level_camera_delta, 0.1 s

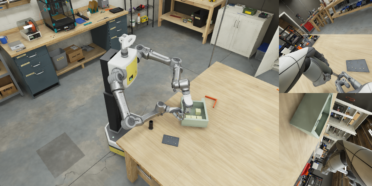R 368 1355 1123, 56 26 -79, 82 -4 57, 0, tips 19 45 122, 20 56 123, 7 48 69, -11 46 61. L 369 1233 1122, 2 100 8, -29 -7 95, 22, tips 15 -30 133, 26 -69 135, 7 -69 134, -11 -46 61. Base. Camera 1554, -1 68 74, 100 1 0

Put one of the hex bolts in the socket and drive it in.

R500509501500500500500t502504498i500495498m500500500r500500500 L500499500500500500485t493465485i497516494m499515493r500501500 B500500500
